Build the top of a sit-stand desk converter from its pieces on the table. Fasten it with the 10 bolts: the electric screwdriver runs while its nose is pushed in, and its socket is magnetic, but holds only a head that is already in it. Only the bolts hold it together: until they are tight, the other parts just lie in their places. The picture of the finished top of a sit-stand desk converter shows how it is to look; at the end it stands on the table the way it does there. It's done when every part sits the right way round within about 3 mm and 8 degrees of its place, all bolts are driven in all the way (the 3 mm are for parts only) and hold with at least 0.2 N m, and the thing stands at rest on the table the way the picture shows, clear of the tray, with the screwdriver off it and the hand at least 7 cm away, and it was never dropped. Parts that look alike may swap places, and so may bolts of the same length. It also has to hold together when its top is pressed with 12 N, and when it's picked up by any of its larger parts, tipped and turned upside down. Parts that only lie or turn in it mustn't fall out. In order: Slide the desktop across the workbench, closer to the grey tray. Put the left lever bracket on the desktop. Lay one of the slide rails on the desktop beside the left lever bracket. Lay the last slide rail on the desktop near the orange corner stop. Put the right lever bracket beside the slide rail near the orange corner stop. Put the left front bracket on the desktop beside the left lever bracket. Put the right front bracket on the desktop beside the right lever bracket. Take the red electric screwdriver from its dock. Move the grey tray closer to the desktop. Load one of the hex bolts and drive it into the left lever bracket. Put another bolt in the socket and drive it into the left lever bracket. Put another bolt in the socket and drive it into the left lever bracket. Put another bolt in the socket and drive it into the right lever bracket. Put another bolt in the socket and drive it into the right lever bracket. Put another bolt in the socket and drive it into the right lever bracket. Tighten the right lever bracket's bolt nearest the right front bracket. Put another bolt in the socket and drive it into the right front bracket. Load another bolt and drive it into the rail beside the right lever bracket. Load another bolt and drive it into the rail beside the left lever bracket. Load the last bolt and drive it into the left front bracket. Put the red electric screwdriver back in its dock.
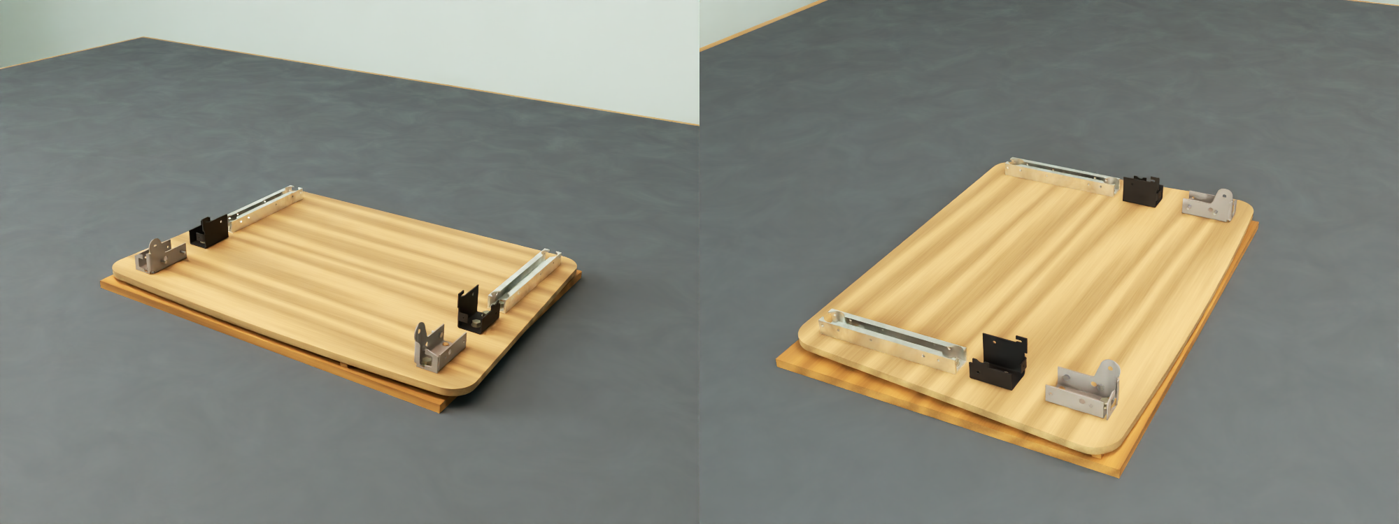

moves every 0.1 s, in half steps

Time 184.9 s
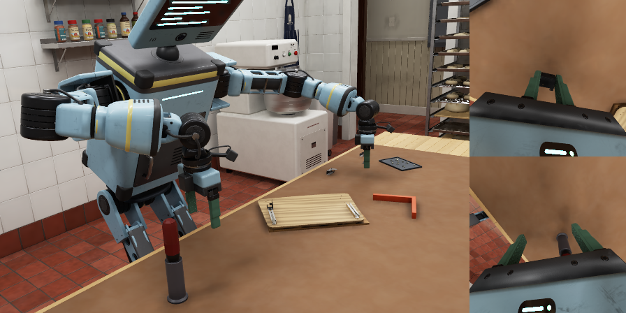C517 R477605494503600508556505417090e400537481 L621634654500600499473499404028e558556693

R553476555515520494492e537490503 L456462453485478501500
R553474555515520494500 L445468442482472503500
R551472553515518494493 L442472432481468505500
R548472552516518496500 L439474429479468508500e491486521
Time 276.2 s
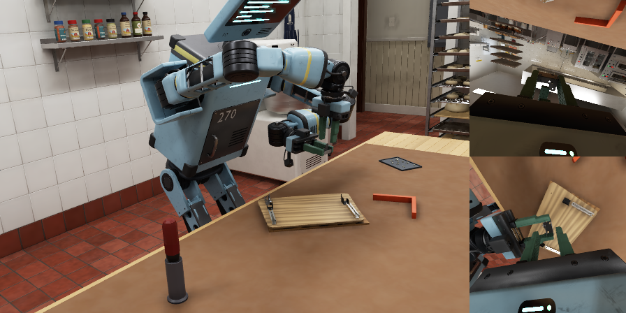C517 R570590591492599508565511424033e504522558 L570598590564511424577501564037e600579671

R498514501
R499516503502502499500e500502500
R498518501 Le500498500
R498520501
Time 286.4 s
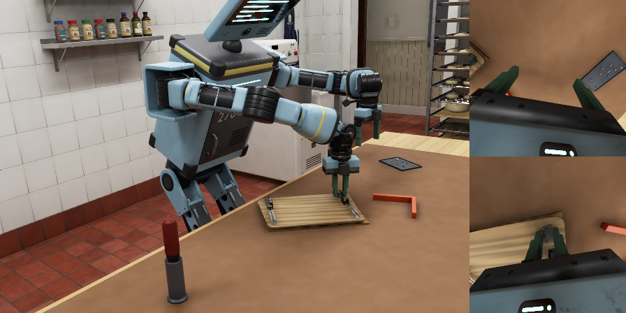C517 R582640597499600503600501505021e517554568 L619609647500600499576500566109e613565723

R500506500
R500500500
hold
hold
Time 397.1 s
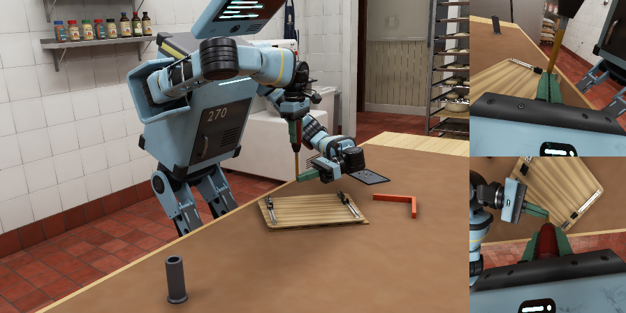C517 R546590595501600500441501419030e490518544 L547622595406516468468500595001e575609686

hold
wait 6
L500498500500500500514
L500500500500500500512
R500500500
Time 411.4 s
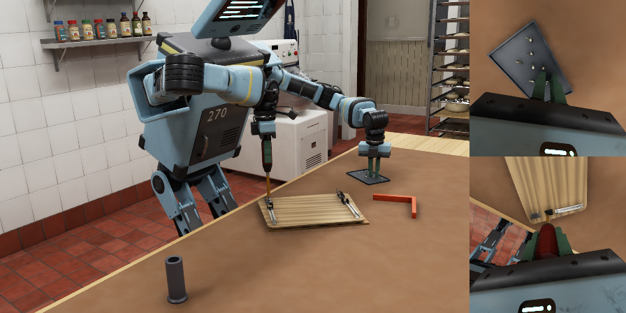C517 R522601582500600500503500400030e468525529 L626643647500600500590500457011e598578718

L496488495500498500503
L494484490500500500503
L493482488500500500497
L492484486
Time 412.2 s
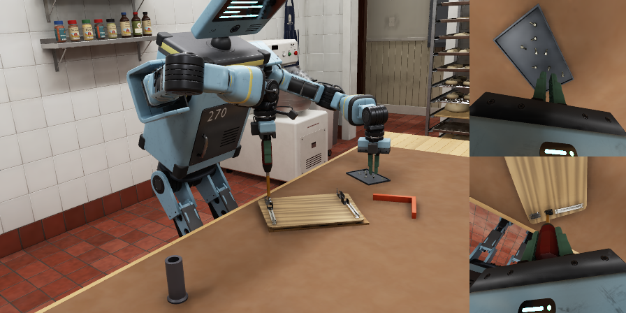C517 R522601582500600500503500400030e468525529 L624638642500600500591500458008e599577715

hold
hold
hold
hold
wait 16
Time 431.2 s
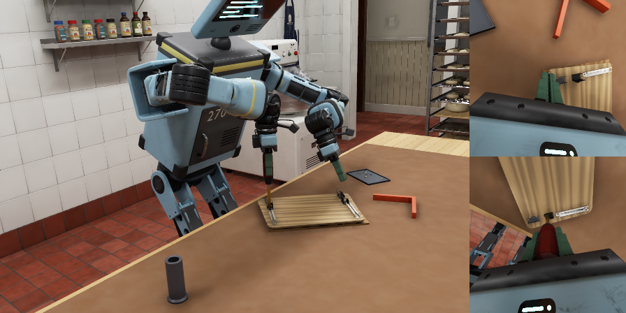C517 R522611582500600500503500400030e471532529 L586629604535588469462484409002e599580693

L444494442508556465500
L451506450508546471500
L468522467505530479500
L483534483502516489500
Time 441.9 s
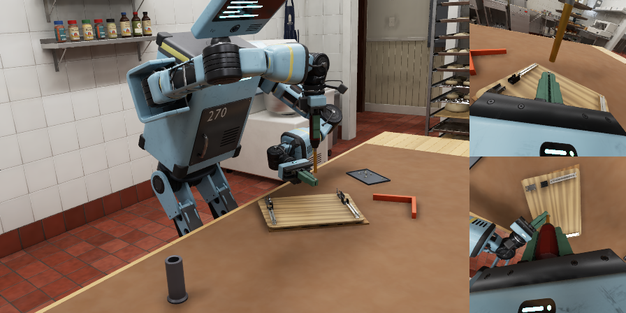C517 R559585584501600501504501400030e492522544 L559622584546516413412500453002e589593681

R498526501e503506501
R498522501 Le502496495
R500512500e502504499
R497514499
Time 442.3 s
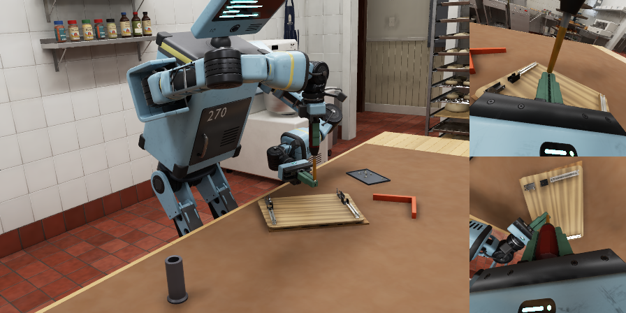C517 R559591584500600501503501400030e492525544 L559624584546517413412500453002e589593680

R503494501500496500500 L503486497
R500506500501484502500
R502506499500472500500
R503504501500464500500
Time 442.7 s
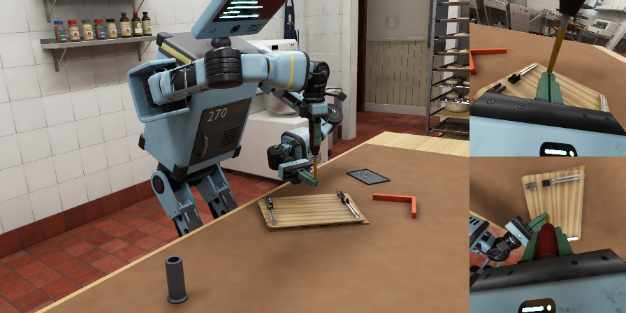C517 R559590583501600501512501401030e493525544 L559622584546516413412500453002e590592680

R500504504500458500500e503504501
R498504505500454500500
R497504503502456499500
R496504500502464499500
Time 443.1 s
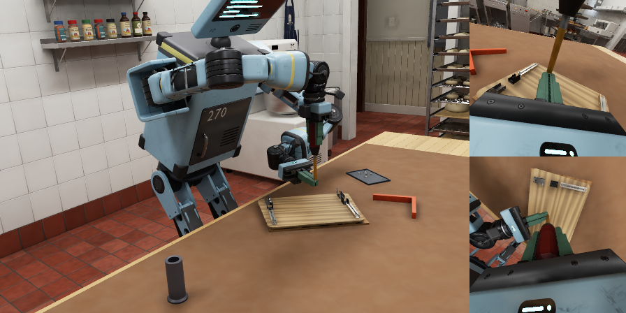C517 R559590584501600500542499409030e493525544 L559622584546516413412500453001e589592680

R497502499503476501500
R500502500503492501500
R501504502501514502500 L500498500
R501502502500546500500e501492504
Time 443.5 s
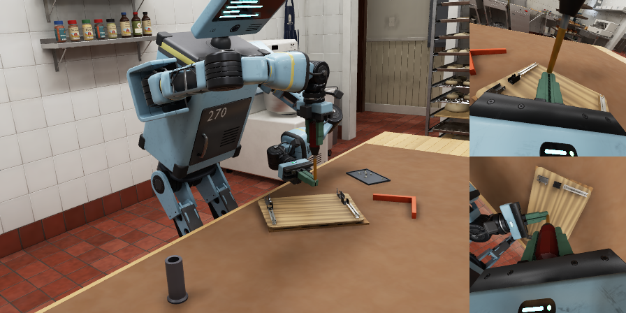C517 R559590584501600500553500415030e493526544 L559622584546516413412500453002e589592680

R501502502502572499500
R500502500503588501500e499488503
R501504502503592501500
R501500502502594499500e497486503
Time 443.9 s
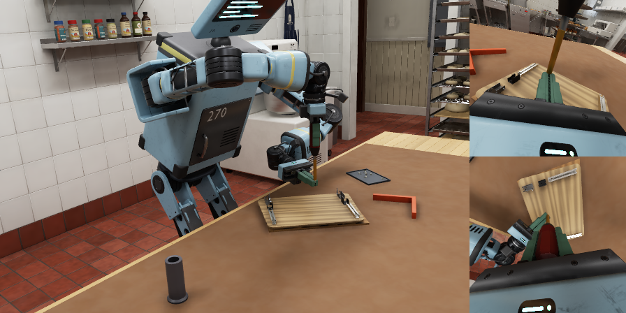C517 R559590583500600500490500400030e493523545 L559622584546516413412500453001e589592680

R500498500502596499500 Le500498500
R500500500504596499500e497484503
R498508501504580499500 Le504512499
R502492499501544497500e497484503
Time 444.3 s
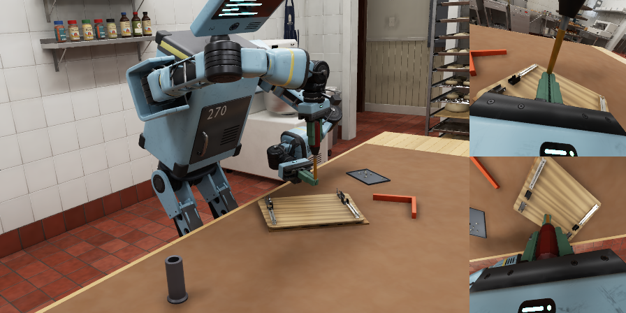C517 R559589583501600500434501425030e492520545 L559622584546515413412500453001e589591680

hold
hold
hold
hold
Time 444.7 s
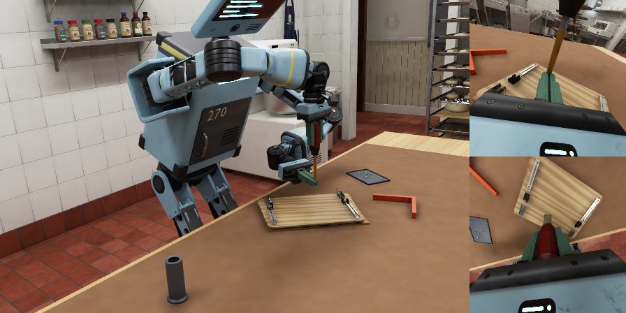C517 R559590583501600501426501433030e493520546 L559622584546516413412500453002e589592680

hold
hold
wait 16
R501500502502494499500
R501500502500462500500
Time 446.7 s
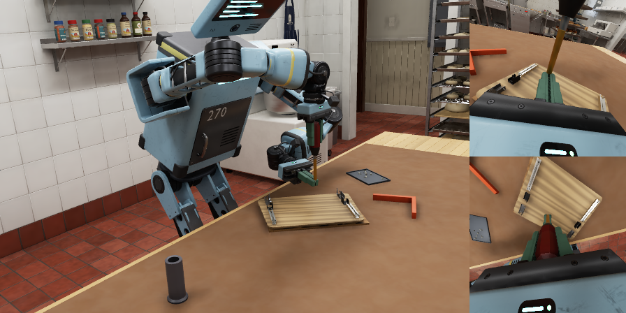C517 R559590583500600501427501432030e493520546 L559622584546516413412500453002e589592680

R501500502499426498500
R501500502501410497500e497514493
R500500500502406499500
R501502502502404499500
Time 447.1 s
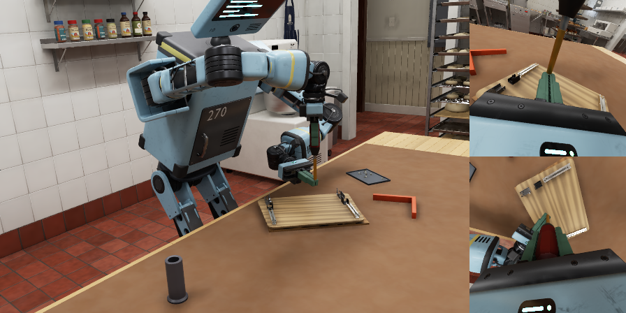C517 R559590583500600500491501400030e493523545 L559622584546516413412500453001e589591680

R501502502502412499500e500514496
R501500502500446500500
hold
hold
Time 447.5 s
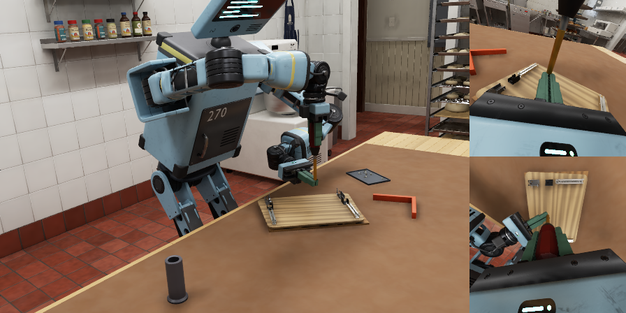C517 R559590584500600500524500403030e493525544 L559622584546516413412500453002e589592680

R500502500502500499500
hold
hold
R500500500502496499500
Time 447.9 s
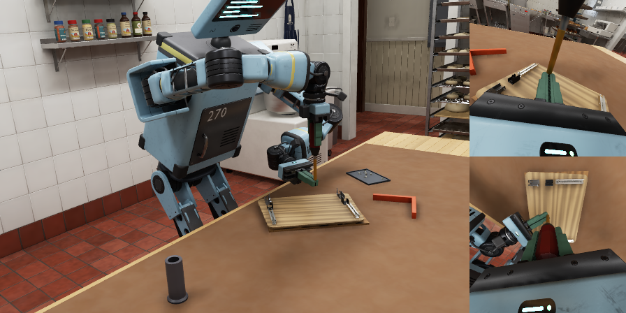C517 R559590583500600501525500403030e493525544 L559622584546516413412500453002e589592680

R501502497501484497500
R503502497499474498500
R502502499500464500500
R501502502499456498500
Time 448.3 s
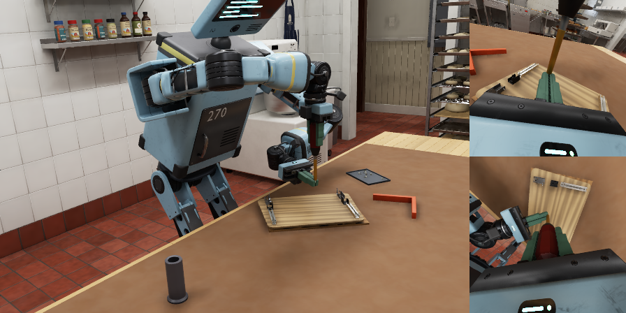C517 R559590583500600501542501409030e493526544 L559622583546516413412500453001e589592680

R497502503499454498500e499502498
R496502501499458498500
R497502499499466498500
R499500498500476500500
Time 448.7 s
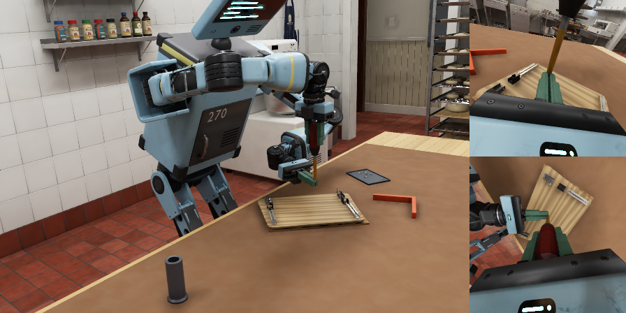C517 R559590584501600501568500427030e493527543 L559622584546516413412500453002e590592680

R499502498500492500500
R502502499500516500500
R502502499500548500500e501492504
R502502499500572500500
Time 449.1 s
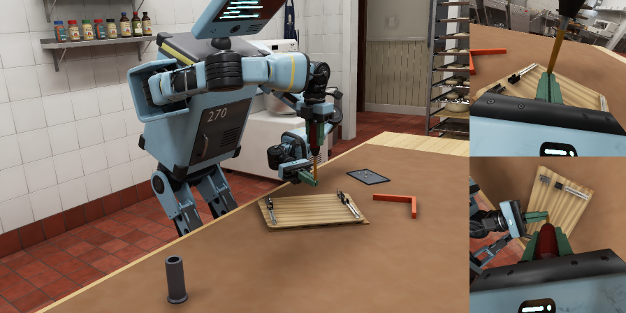C517 R559590583501600501552501415030e493527543 L559622583546516413412500453002e590592680

R500502500500586500500
R500504500500594500500e500486504
R500500500500596500500
R502500499500596500500e500484504
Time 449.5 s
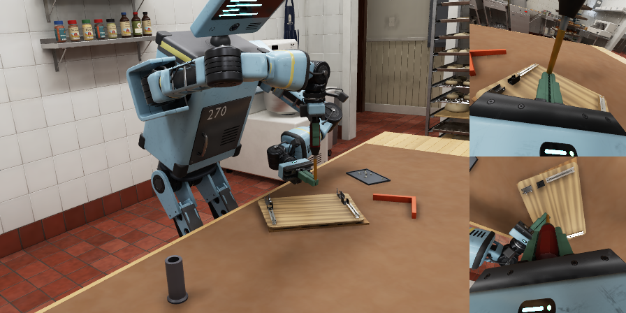C517 R559590583500600501483501401030e493523544 L559622583546516413412500453001e589591680

R500506500502594499500
R502500499499580498500
R502498499499544498500e499488503
hold
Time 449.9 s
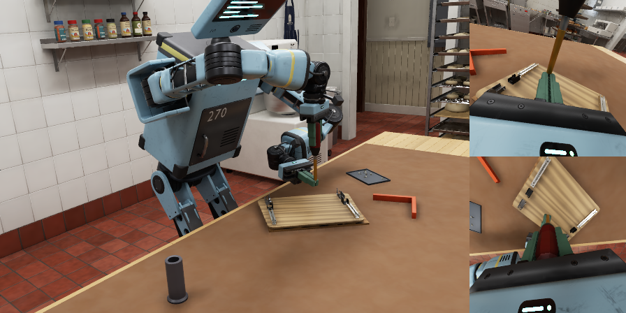C517 R559590583500600501441501419030e493521545 L559622584546516413412500453002e589592680

hold
hold
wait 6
R500502500499478498500
R500502500499440498500
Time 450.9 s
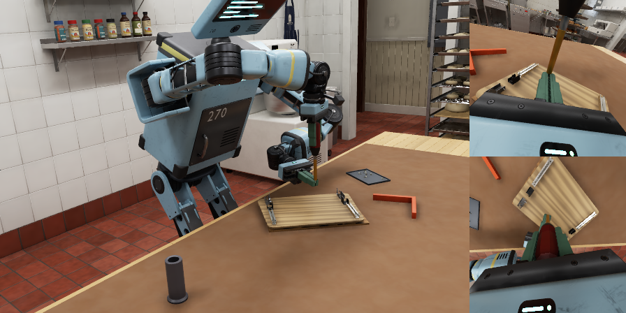C517 R559590583500600501452501413030e493521545 L559622584546516413412500453002e589592680

R500502500499414498500e498512494
R500502500499406498500
R500502500499404498500
R500504500500404500500e500516496
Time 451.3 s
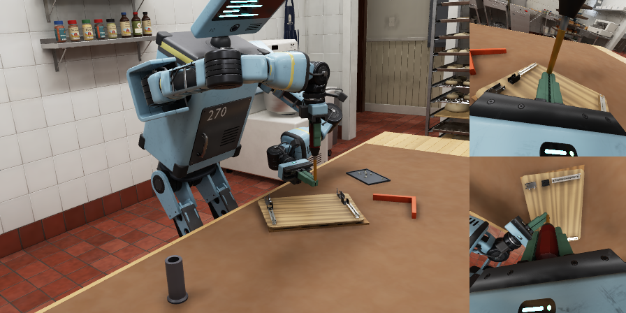C517 R559590583500600501520501402030e493525544 L559622584546516413412500453001e589591680

R500500500500426500500
R501500502499464498500
hold
R500502500
R500502500500500500500
hold
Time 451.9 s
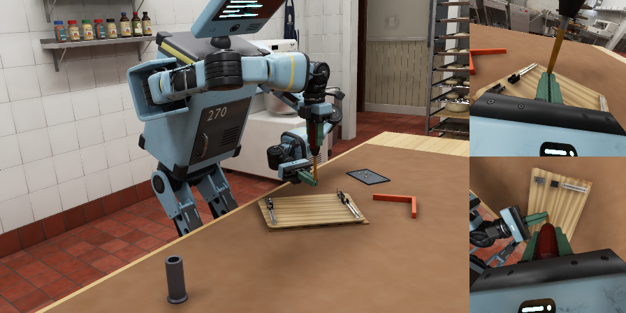C517 R559590583500600501544501410030e493526544 L559622584546516413412500453002e589591680

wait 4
R500500500
L500498500500500500514
R500498500 L500498500500500500511
R501498502
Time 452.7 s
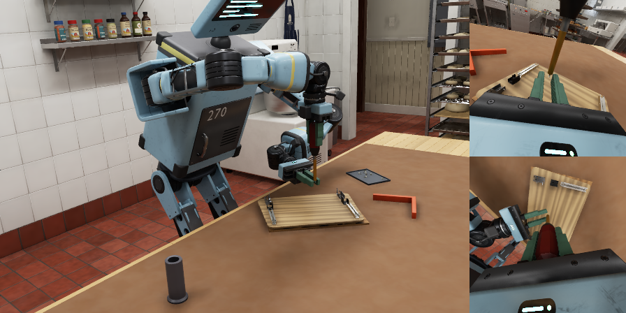C517 R559590583500600501544500410030e493526544 L559622583546516413412500453013e589591680

hold
hold
R500494500
R500488500
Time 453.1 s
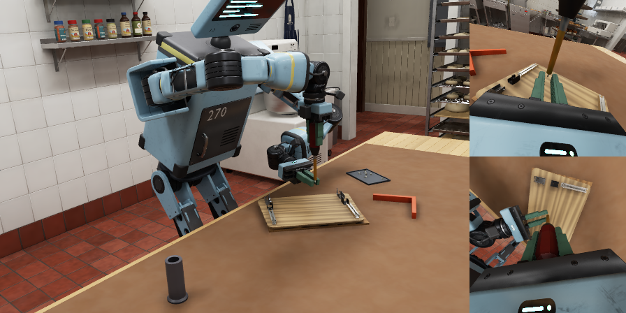C517 R559590583501600501544501410030e493526544 L559622583546516413412500453013e589591680

R501482502
R501478502
R501480502
R500484500
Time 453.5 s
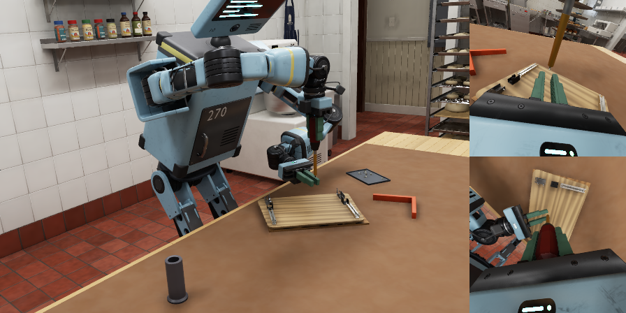C517 R559586584501600501544500410030e492524544 L559622584546516413412500453013e589591680

R500490500
hold
hold
hold
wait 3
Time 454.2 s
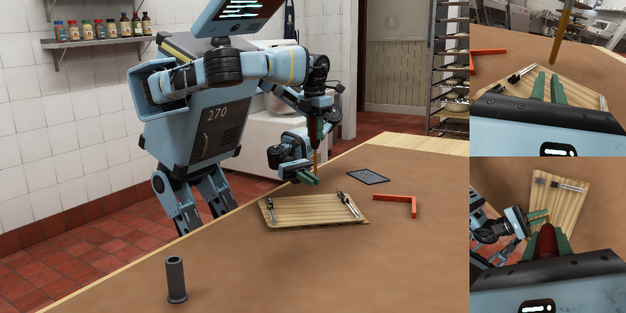C517 R559585584501600501544500410030e492524544 L559622584546516413412500453013e589591680

hold
hold
hold
hold
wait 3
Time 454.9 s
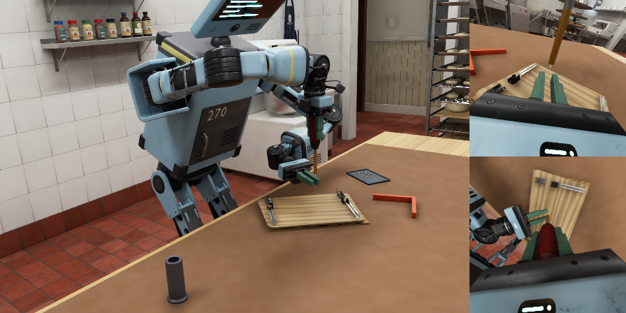C517 R559585584501600501544500410030e492524544 L559622584546516413412500453013e589591680

hold
hold
R496500500500502500500 L499500503
R487504499500504500500 L495500510
R471508496500510500500e479494484 L495502519501500502500
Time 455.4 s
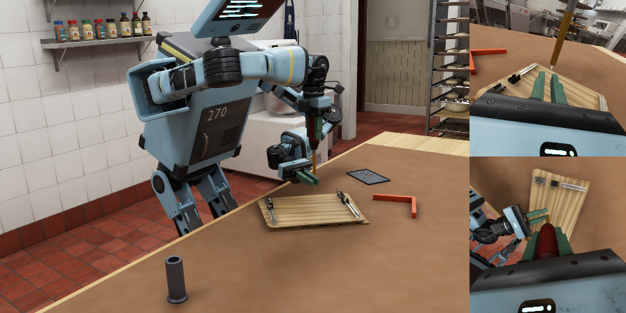C517 R558585583501600501543500410030e492524543 L559622584546516413412500453013e589592681

R450514492500516500500 L498502533503498507500
R433518487500522500500 L511506545509496518500
R421520485500526500500 L531512552514494531500
R413524486501528502500e437498464 L551518560520490541503e535460570
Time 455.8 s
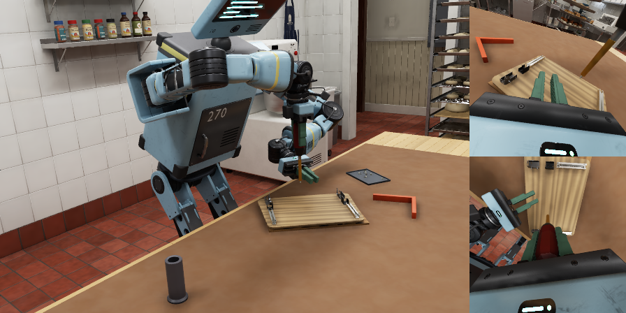C517 R544590581501600500528500404030e481524536 L561624594545528415414491451013e593590690

R412528489501528502500 L565520563525486548500
R418528489500526500500 L573522566526484552495
R431530492501522502500 L577520567528480551500
R451526495501516502500 L575516567529478549500e525424565
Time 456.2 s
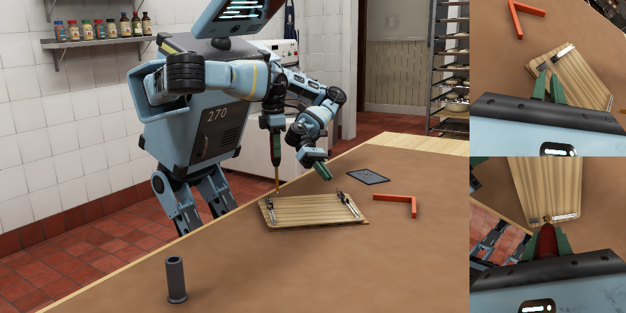C517 R526596579501600501508501400030e468525529 L577628608538560429428471437011e600577707

R471522496500510500500 L573516573531474548500
R485516499 L571516573532472545500
R494510500501502502500 L570516570534470543500
L570516570537468539503
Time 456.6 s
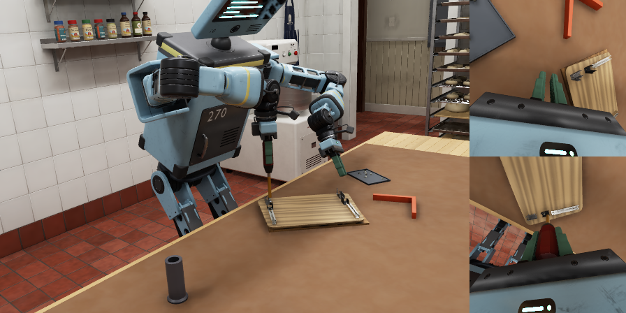C517 R522600578501600501503501400030e465527528 L593631624525585454455468417011e603563719

R500500500 L569516572538466539500
L567514573537464535500
R500498500 L563514570537464531495
L553514561533470526500
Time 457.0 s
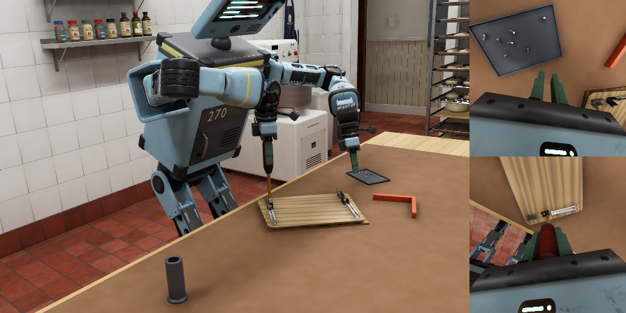C517 R522601578500600501503501400030e465527528 L607634638511597481482483403014e603558721

L539514547527478520500e504492483
L527512532520484512500
L515510516510492505500
L504510505
